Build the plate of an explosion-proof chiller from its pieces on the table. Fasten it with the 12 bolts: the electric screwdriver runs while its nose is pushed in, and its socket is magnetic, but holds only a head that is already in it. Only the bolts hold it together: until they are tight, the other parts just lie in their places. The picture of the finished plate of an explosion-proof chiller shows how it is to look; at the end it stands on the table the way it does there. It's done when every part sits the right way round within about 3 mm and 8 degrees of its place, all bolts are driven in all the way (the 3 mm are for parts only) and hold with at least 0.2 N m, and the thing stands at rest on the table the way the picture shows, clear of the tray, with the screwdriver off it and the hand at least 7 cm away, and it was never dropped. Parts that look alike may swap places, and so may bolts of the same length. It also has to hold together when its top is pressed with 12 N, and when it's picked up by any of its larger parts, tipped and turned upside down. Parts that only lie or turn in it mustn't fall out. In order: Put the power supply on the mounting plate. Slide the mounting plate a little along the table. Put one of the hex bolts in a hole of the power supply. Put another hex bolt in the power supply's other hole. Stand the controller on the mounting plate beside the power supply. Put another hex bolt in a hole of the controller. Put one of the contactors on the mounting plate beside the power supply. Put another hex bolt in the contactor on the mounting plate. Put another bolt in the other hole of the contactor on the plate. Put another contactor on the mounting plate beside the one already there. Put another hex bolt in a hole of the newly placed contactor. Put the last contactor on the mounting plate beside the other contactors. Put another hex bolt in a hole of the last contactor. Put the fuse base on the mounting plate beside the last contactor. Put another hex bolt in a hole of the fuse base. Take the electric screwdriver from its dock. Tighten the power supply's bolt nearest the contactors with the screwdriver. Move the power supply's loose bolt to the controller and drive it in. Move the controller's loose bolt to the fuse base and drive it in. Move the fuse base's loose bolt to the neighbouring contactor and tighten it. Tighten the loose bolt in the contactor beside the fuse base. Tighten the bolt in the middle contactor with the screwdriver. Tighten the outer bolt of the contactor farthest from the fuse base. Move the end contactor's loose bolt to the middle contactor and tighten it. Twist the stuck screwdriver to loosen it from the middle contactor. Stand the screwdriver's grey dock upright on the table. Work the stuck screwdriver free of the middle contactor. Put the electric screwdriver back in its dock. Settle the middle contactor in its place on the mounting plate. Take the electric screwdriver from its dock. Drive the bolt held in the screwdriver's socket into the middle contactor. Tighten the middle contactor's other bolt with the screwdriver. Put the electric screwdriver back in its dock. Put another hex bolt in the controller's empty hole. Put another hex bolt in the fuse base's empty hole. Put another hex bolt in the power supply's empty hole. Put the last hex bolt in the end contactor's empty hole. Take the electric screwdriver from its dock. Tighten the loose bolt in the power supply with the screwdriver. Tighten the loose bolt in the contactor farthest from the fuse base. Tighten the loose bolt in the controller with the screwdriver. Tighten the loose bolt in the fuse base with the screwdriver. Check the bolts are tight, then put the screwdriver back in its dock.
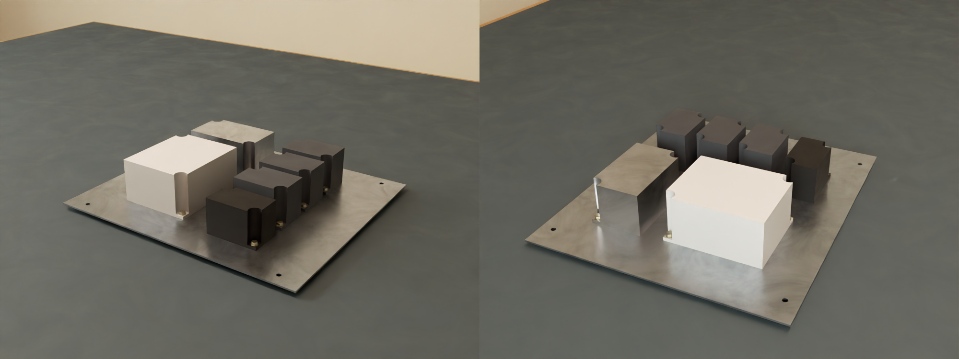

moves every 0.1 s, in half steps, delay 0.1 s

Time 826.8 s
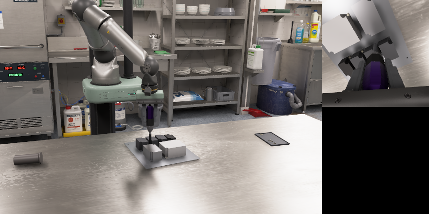C517 R488617578501600504400501494032e422505601

hold
hold
hold
hold
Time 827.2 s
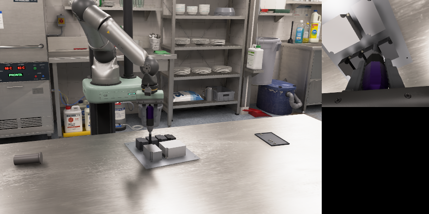C517 R488617578501600504400501494032e422505601

hold
hold
R501500502497498500515
R501500502497498500512
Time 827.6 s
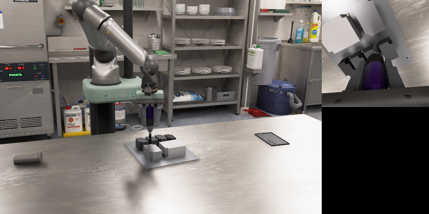C517 R488617578501600504400501494032e422505601

hold
hold
hold
hold
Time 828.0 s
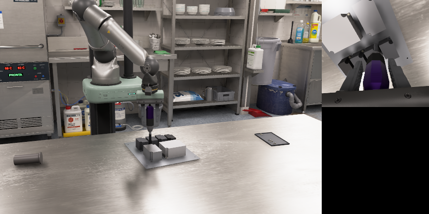C517 R488618578501600503400501493044e422504601

hold
hold
hold
hold
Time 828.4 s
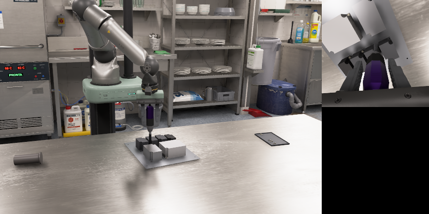C517 R488617578501600503400501493044e422504601

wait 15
R500500500500506500500
R500500500501544502500
R500500500501588504500e527478514
R500500500501610504500
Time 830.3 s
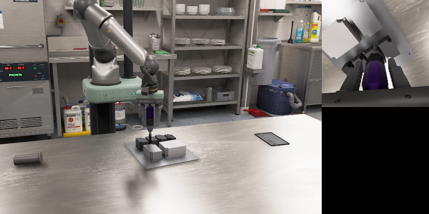C517 R488618579501600504402500517044e423503602

R500500500500614503500
R500498500500614503500
R500498500503612503500
R500500500503612503500
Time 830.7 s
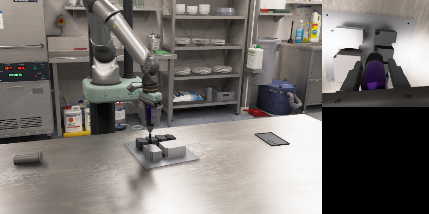C517 R490617580502600503450498587044e432497606

R500500500501612504500
R500500500500614503500e532484520
R500500500501614502500
R499500498503614503500
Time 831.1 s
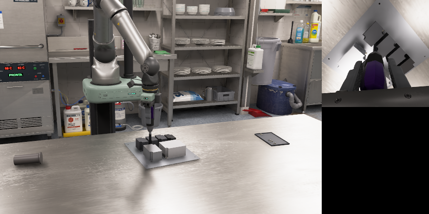C517 R492618579503600502535497594044e440492611

R501500502501612504500
R501500502501612504500
R500500500501612502500
R499500498501614502500
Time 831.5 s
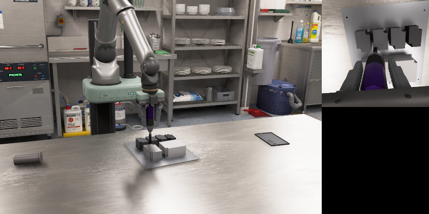C517 R492618577502600501594498533044e448490616

R498500501501614504500
R501500502501612504500
R500500500503612503500
R499500498501614502500e528498518
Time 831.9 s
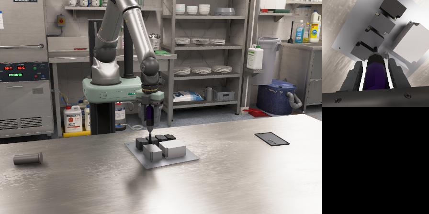C517 R491618576501600501586500448044e457488621

R500500500500612503500
R500500500501612504500
R500500500503608503500
R500500500501568502500
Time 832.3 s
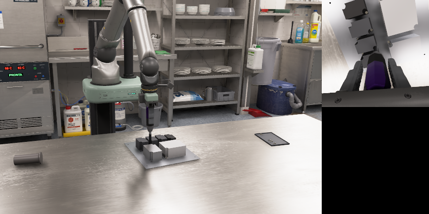C517 R489618575500600502515502401044e464488626

R500500500498524501500
hold
R500500500500498500500
hold
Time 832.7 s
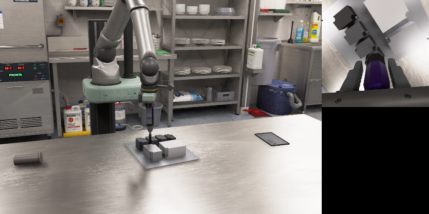C517 R489618576500600502494502400044e467488627

hold
hold
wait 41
R500500500500500500460
R500500500500500500460
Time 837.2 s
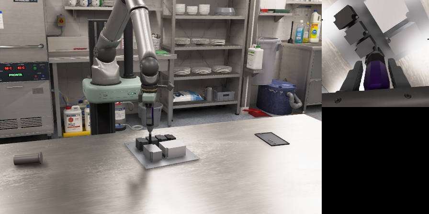C517 R489618576500600502495502400044e467488627

R500500500500500500462
hold
hold
hold
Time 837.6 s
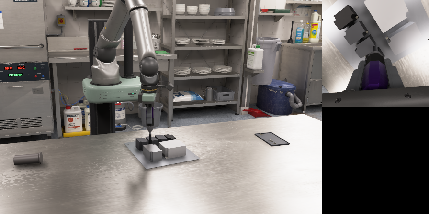C517 R489618575500600503495503400031e467488627

hold
hold
hold
hold
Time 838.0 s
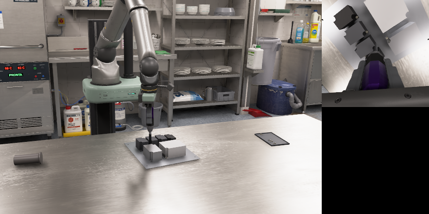C517 R489618575500600503495503400031e467488627

hold
hold
hold
hold
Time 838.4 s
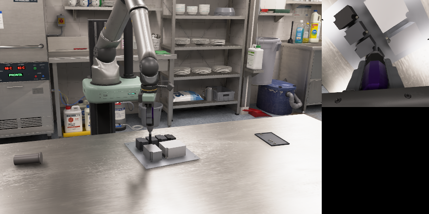C517 R489618575500600503495503400031e467488627

hold
R501500502498492501500
R503500503497452500500
R503500503497410497500
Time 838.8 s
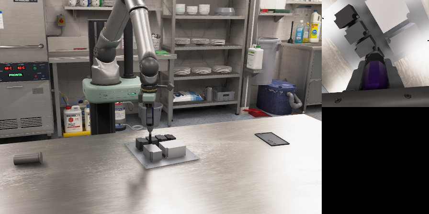C517 R489618575500600502503502400031e467488627

R503500503497392497500e462498480
R503500503497390497500
R501500504497390497500
R501500504497388497500
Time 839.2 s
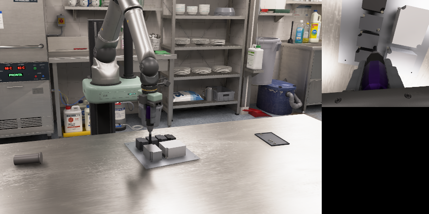C517 R491618575501600502574500433031e459488622

R501500504497388497500
R501500504497388497500
R501500504497386497500
R500500506497388497500
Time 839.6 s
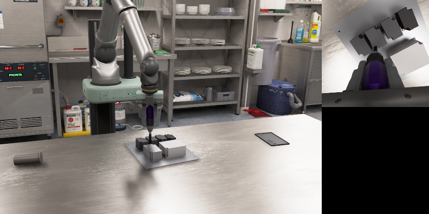C517 R492618576502600502599498512031e452489618

R500500506497388497500e462510477
R498500504497388497500
R498500504497388497500
R500500503497388497500
